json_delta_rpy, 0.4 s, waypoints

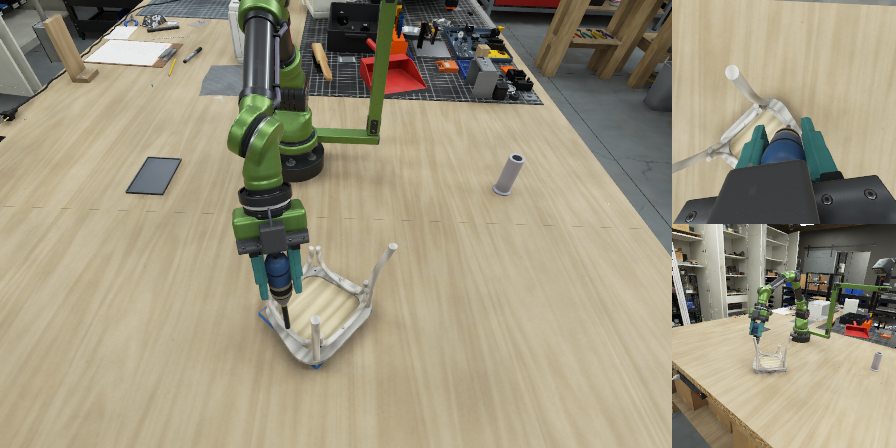R 536 39 194, 38 11 -92, 27 -96 -1, 38. Camera 835 110 656, -68 1 -73, -2 100 3

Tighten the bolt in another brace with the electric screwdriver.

{"arm": {"position": {"x": 0.0, "y": 0.0, "z": -4.0}, "rotation": {"roll": 0.0, "pitch": -0.2, "yaw": 0.5}, "grip": 0.31}}
